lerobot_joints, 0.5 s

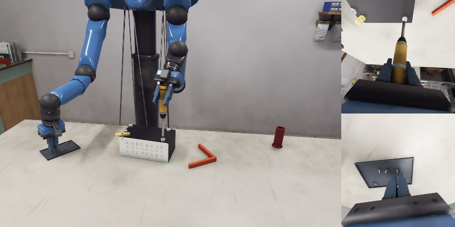R joints 2 35 56 -10 -97 121, 609 -273 33, -11 -18 -98, 83 -55 1, 8. L joints 6 21 117 17 -101 -17, 619 208 275, 59 -23 -77, 35 94 -1, 34. Torso joints 657. Base. Camera 1505 341 609, -91 -10 -39, -11 99 1
{"right_j1.pos": 1.9, "right_j2.pos": 34.6, "right_j3.pos": 56.3, "right_j4.pos": -10.3, "right_j5.pos": -97.3, "right_j6.pos": 120.9, "right_grip.pos": 9, "left_j1.pos": 6.2, "left_j2.pos": 21.2, "left_j3.pos": 116.8, "left_j4.pos": 16.9, "left_j5.pos": -100.7, "left_j6.pos": -17.4, "left_grip.pos": 36, "t1.pos": 657.2, "forward.pos": 0.0, "left.pos": 0.0, "turn_left.pos": 0.0}

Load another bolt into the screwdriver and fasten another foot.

{"right_j1.pos": 1.8, "right_j2.pos": 34.8, "right_j3.pos": 54.0, "right_j4.pos": -10.2, "right_j5.pos": -95.2, "right_j6.pos": 121.4, "right_grip.pos": 10, "left_j1.pos": 6.2, "left_j2.pos": 21.3, "left_j3.pos": 116.9, "left_j4.pos": 16.9, "left_j5.pos": -100.8, "left_j6.pos": -17.4, "left_grip.pos": 26, "t1.pos": 657.2, "forward.pos": 0.0, "left.pos": 0.1, "turn_left.pos": 0.0}
